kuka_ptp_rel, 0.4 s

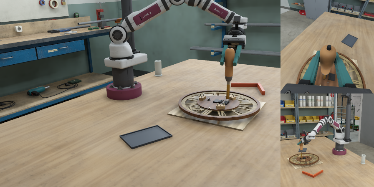R joints -32 56 66 -90 107 -89, 493 73 195, 22 -84 -49, -97 -26 1, 34. Camera 939 -892 428, -65 69 -31, 74 67 -6

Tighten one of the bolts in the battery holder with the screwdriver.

PTP_REL {A1 0.01, A2 0.08, A3 0.19, A4 0.09, A5 -0.22, A6 0.32}
GRIP(0.3)
